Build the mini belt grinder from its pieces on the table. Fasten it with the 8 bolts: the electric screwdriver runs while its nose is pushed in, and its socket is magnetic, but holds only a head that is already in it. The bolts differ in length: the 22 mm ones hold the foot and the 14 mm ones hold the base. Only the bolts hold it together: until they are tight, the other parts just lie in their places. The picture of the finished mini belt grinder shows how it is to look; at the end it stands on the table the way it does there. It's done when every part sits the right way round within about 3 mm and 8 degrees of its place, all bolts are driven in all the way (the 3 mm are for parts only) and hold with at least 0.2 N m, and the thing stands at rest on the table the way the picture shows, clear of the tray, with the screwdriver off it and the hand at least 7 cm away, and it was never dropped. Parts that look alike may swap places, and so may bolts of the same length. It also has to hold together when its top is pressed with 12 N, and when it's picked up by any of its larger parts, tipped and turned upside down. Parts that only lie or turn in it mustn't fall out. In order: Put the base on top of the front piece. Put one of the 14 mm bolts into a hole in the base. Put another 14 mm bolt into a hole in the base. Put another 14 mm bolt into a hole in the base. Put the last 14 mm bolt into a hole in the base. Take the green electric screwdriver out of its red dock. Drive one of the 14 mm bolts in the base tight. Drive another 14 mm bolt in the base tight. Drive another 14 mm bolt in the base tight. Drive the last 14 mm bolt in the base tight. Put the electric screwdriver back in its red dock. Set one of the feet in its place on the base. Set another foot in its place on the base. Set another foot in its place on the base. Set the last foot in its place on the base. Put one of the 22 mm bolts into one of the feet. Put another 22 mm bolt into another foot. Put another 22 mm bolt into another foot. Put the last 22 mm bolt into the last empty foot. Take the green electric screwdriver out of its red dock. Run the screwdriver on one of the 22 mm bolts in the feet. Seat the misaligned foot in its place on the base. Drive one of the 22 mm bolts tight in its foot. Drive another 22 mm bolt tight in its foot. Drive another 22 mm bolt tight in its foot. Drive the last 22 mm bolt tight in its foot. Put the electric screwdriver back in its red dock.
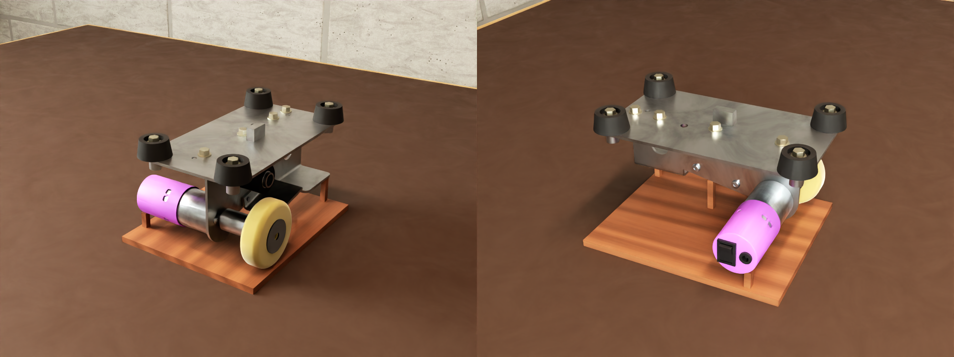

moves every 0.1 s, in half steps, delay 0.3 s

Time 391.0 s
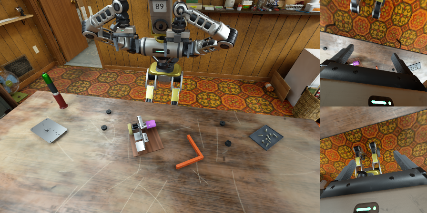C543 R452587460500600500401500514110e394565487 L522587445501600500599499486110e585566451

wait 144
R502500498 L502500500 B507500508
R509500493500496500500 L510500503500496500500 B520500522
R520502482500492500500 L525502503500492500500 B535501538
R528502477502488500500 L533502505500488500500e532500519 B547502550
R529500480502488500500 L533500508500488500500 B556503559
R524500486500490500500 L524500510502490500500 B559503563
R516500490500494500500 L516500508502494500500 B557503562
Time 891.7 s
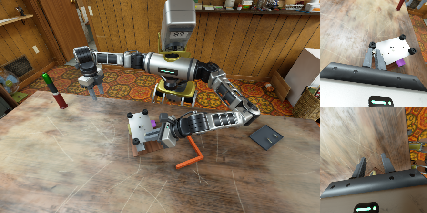C543 R422618396500600500533500595044e390593454 L488622338419557516520501598011e592613363

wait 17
L498500500
L492500501
L482500502
L471502505
L461504506
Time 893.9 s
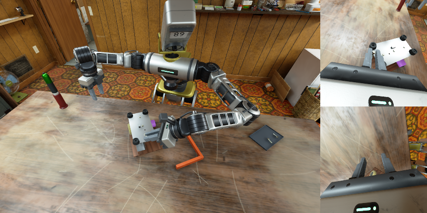C543 R422618396500600500533500595044e390593454 L487623338419557515520501598011e592613363

L455504507
L459506508
L473508505
L485508504
L494508501
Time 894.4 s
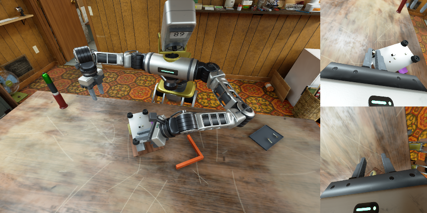C543 R422618396500600500533500595044e390593454 L478623339419557515520501598011e585613361

L498508500
L500506498
L500504500
hold
L500502500
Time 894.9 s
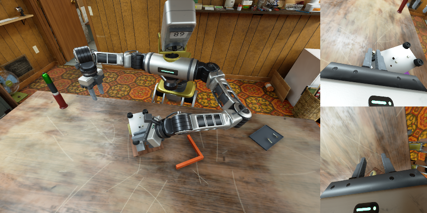C543 R422618396500600500533500595044e390593454 L475626340419557515519501598011e582614361

L498502498
hold
L498502502
hold
L498500502
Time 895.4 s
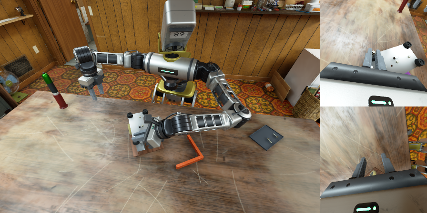C543 R422618396500600500533500595044e390593454 L475626340419557515520502598011e582614361

L498500500
L498500502
hold
L500502502
L500502500
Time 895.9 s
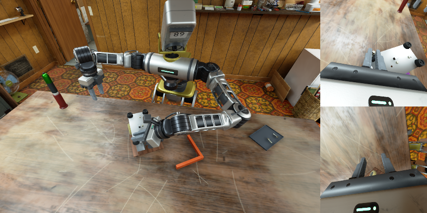C543 R422618396500600500533500595044e390593454 L474626340419557515520501598011e582614361

L502504500
hold
hold
hold
hold
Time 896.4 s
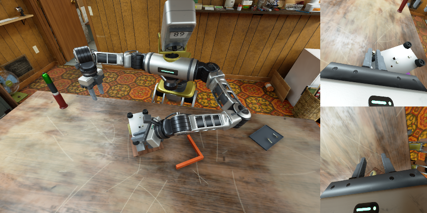C543 R422618396500600500533500595044e390593454 L474627340419557515520501598011e582614361

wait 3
L500500498502500504500
L502500498501500506500
L502502498501500510500
L502500500502500514500
L502502500503500512500
L502504500501500506500
L500506500
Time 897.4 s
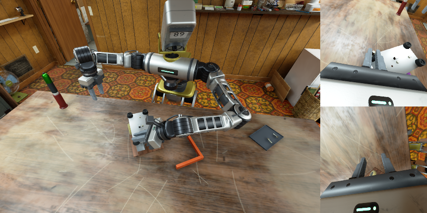C543 R422618396500600500533500595044e390593454 L475627340417553516519502598011e583616361

L498504500500500500515
L500502500500500500506
L500502500
hold
hold
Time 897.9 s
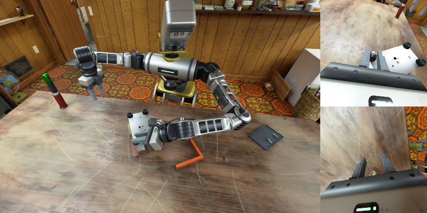C543 R422618396500600500533500595044e390593454 L475628340414548516519502598023e585619362

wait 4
L502498500
L502494500500500500513
L508488499
L514482498
L524478497
L531478495
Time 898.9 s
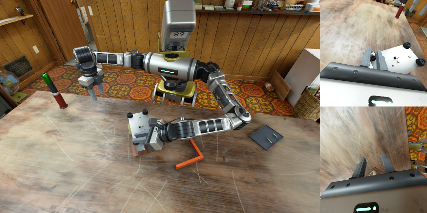C543 R422618396500600500533500595044e390593454 L475628340414548516519502598028e585619362

L527484495
L516490498
L508496499
Le506492503
hold
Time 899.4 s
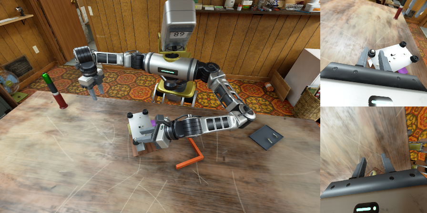C543 R422618396500600500533500595044e390593454 L481623339414548516519502598030e589617363

hold
hold
L500500500
hold
hold
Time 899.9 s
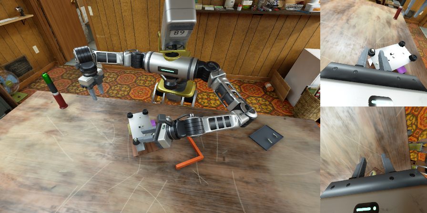C543 R422619396500600500533500595044e390592454 L482622339414548516519502598030e590616364

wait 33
L506500499
L519500496500504496500
L533502491499508492488
L549502489497510488500
L570506489494514483500
L590508487492518479500
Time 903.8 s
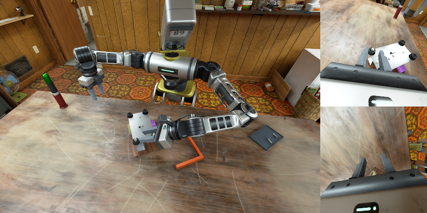C543 R422618396500600500533500595044e390592454 L484622338414549517521501598030e591616364

L602510491492520477500
L603510495492520477500
L602510501492522477500
L604512505490522477500
L606516507488520477500
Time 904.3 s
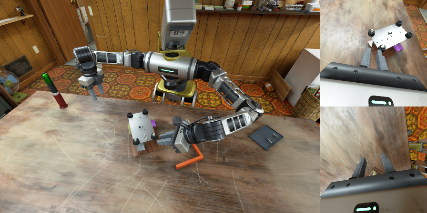C543 R422618396500600500533500595044e390592454 L504624335426563525534502594018e597612366

L604514509488520477500
L603514511488520479500
L605516515486522478500
L605516517486522478500
L601514515486520480500
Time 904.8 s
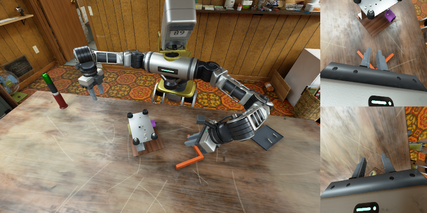C543 R422618396500600500533500595044e390592454 L532627337446579530551502586018e607608370

L601512513486520480500
L605512513484520480500
L605514515484520482500
L599516519484520482500
L595518518482520482500
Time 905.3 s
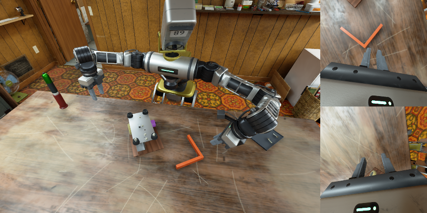C543 R422618396500600500533500595044e390592454 L559631340467590527567502574018e619606379

L598518521482522484500
L600516521482522484500
L594514520481520486500
L590514520479520488500
L594518524479520488500e533488590
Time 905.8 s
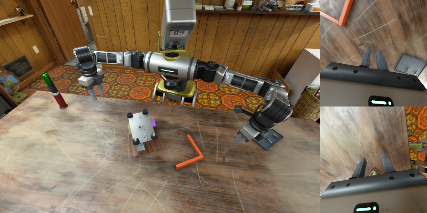C543 R422618396500600500533500595044e390592454 L587635345486598516580501560018e631604394

L596518528479520488500
L591516530479520488500e520490597
L587518531479520490500
L583528537477520491500
L574532540479518492500
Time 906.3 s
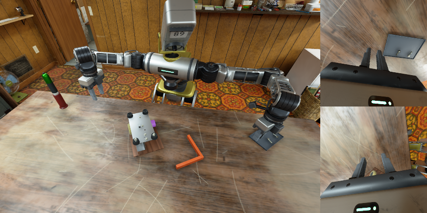C543 R422619396500600500533500595044e390593454 L610640351499600500589501545018e640600417

L557530534483514492500e493502584
Re500496502 L538526524488510495500
L522520516492506497500e496506536
Re498496502 L513514509496504500500
Le499504508
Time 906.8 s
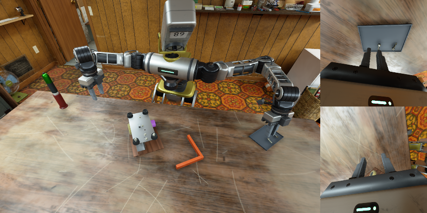C543 R422618396500600500533500595044e390593454 L632647361506598479596500528018e641598444

hold
hold
hold
hold
hold
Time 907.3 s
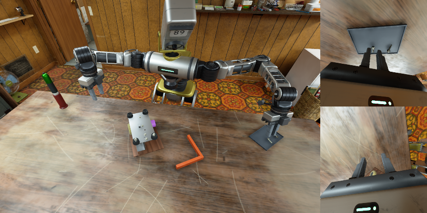C543 R422619396500600500533500595044e390592454 L636650363506597475597500524018e640599449

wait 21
L500502500500498500500
L500506500500494500500
L498512498500490500500
L498518496500488500500
L499520494500490500500
L501520494500492500500
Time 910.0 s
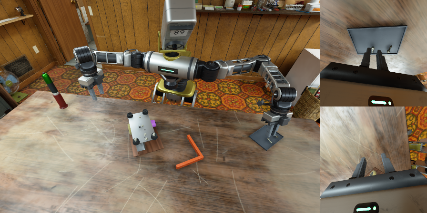C543 R422618396500600500533500595044e390592454 L636651363507597475596500527018e640599449

L502518496
L502514498
L500512498
L500510498
hold
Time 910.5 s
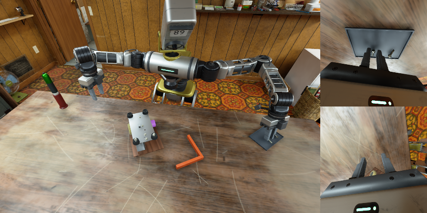C543 R422618396500600500533500595044e390592454 L636656362509597476594500534018e641599447

L500504500500500500482
hold
hold
hold
hold
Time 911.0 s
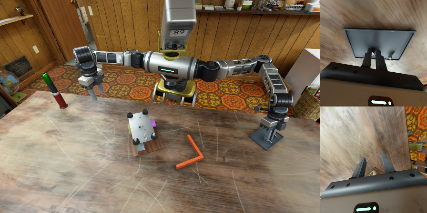C543 R422618396500600500533500595044e390592454 L636657362509597476594500534011e641598446

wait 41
L500502500
L500500500
L498496502
L496486504
L489478505502498500500
L473470507508496503500
L455462509511494507500e502502480
L435460509515492508500
L420462512519490510500
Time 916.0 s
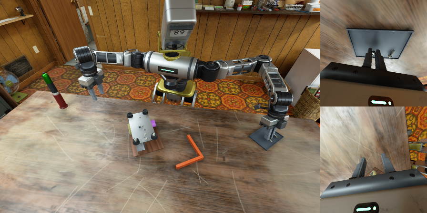C543 R422618396500600500533500595044e390592454 L635655362509597476594500535011e641598447

L406464512523490512500
L400468514523488512500
L402472514523488512500
L404476512521488514500
L400476512520488516500
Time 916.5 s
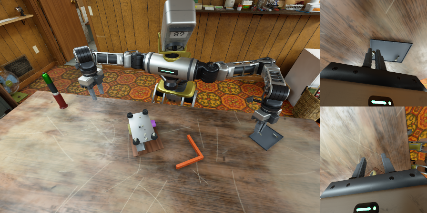C543 R422618396500600500533500595044e390593454 L616644365502600492591502542011e642598437

L396478511522488516500
L398480511520488516500
L400480512520488516500
L396478513520488516500
L392478513520488516500e468508426
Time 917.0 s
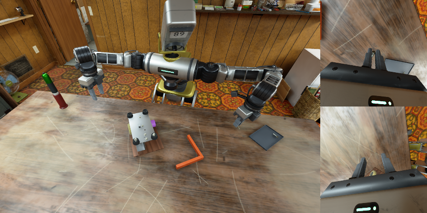C543 R422618396500600500533500595044e390593454 L590637369490599511585503552011e640600417

L394480511518488518500
L398480509518488518500e464504440
L397480507518488518500
L395480507518488520500e458504443
Re502508498 L398482509516488520500
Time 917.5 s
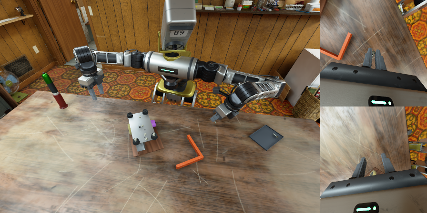C543 R422618396500600500533500595044e390592454 L565632372476593526579504561011e632604397

L400482512516488520500e460506456
Re502506498 L398484509516488520500
L397484507516488520500e456502459
Re500506498 L397490507516488520500
L399486507514486522500e453504465
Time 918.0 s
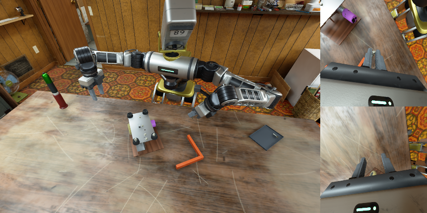C543 R422619396500600500533500595044e390592454 L534627375456581538570505571011e621607381

Re500506498 L397490507514486522500
L399486503514488522500
L415494503510490519500
L436504501509492513500
L460504500505494509500
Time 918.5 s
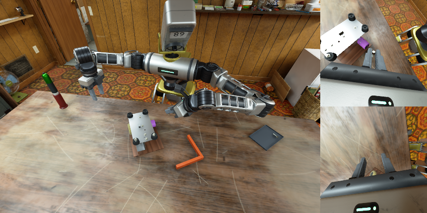C543 R422619396500600500533500595044e390593454 L507623377438566543561506579011e607609371

L478504502501496506500
hold
hold
hold
hold
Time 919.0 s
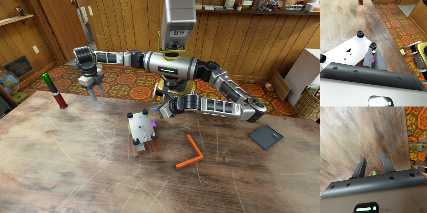C543 R422618396500600500533500595044e390592454 L491622378429555543555507583011e599612366

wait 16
L496500502
L491502505
L481502510
L472502517
L465504522
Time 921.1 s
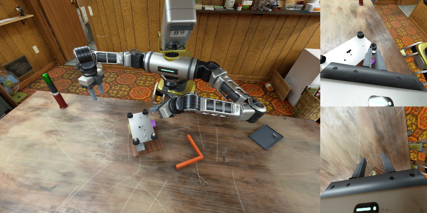C543 R422618396500600500533500595044e390592454 L491623378428555542555507583011e599612366

L463506524
L468506521
L478508514
L489508507
L496508502
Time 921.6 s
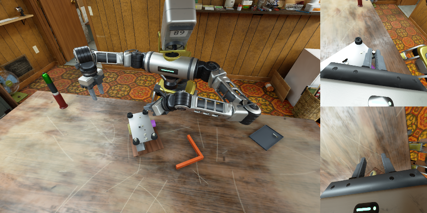C543 R422618396500600500533500595044e390592454 L483624383428555543555507583011e592612364

L498508500
L500506498
L500504500
L500504500
L500504500
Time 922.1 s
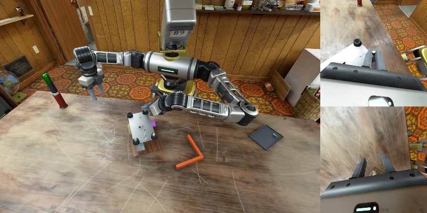C543 R422618396500600500533500595044e390592454 L480626385428555543555507583011e590613363

L498502500
hold
L500502502
hold
L498502502
hold
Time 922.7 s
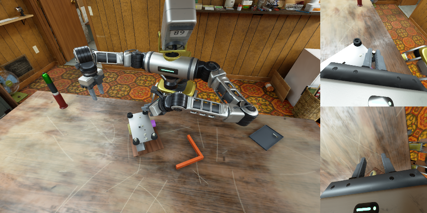C543 R422618396500600500533500595044e390592454 L480626385428555543555507583011e590613363

L498502504
L498504504
L498504502
hold
L502502498
L502502498
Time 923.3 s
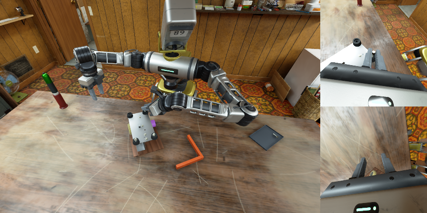C543 R422618396500600500533500595044e390592454 L480627385428555542555507583011e590613363

hold
hold
hold
hold
hold
hold
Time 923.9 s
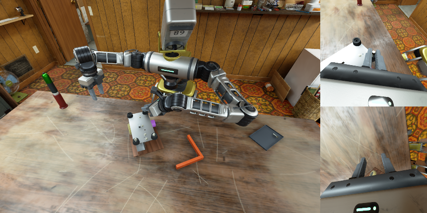C543 R422618396500600500533500595044e390592454 L480627385428555543555507583011e590614363

L502500498502500502500
L502500498505500507500
L502500498507500511500
L502500498507500511500
L502502500505500509500
L502506500503500506500
L500506500
L500504500500500500514
